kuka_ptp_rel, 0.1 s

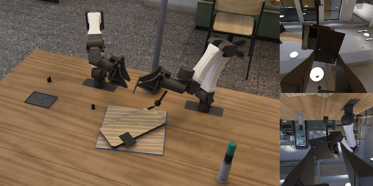R joints 25 -20 117 40 28 -54, 265 -58 231, -8 94 -34, -98 -14 -17, 63. L joints 34 -21 156 -68 47 6, 273 12 256, 18 -94 29, 96 23 16, 51. Camera 1355 363 1150, -73 -24 -64, -32 95 1

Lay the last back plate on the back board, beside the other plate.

L: PTP_REL {A1 0.76, A2 0.30, A3 0.24, A4 -0.78, A5 -0.29, A6 0.73}
L: GRIP(40.9)
